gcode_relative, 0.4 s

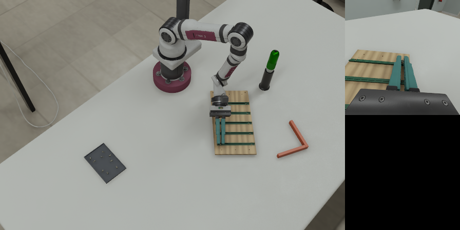R 379 -108 36, 65 -64 -41, -70 -71 1, 6. Camera 769 -769 1345, -39 39 -83, 71 71 0

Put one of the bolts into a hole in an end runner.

G91 G1 X0.3 Y-0.4 Z-2.6 A0.0 B0.0 C0.0 S0.0
